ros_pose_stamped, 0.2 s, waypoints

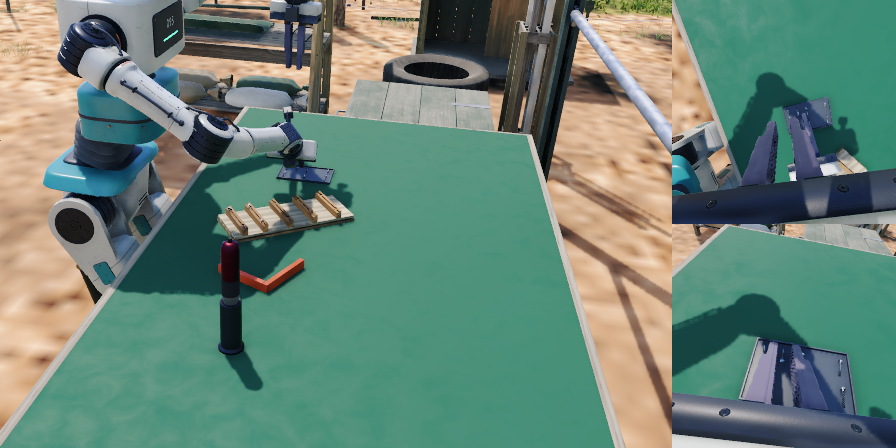R 429 183 793, -3 81 -59, 100 4 0, 18. L 399 261 1046, 0 0 -100, 100 -10 0, 18. Base. Camera 729 -1654 1598, -9 88 -47, 99 13 6
right_pose: {position: {x: 0.4286, y: 0.1831, z: 0.7929}, orientation: {x: -0.618, y: -0.643, z: -0.315, w: 0.325}}
right_gripper: {position: 0.0180}
left_pose: {position: {x: 0.3995, y: 0.2609, z: 1.0461}, orientation: {x: 0.740, y: 0.672, z: -0.002, w: 0.000}}
left_gripper: {position: 0.0180}
base: {forward: 0.0000, left: 0.0000, turn_left: 0.000}

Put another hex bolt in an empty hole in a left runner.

right_pose: {position: {x: 0.4287, y: 0.1867, z: 0.7811}, orientation: {x: -0.624, y: -0.637, z: -0.318, w: 0.323}}
right_gripper: {position: 0.0110}
left_pose: {position: {x: 0.3994, y: 0.2601, z: 1.0458}, orientation: {x: 0.745, y: 0.667, z: -0.004, w: 0.001}}
base: {forward: 0.0001, left: 0.0000, turn_left: -0.001}
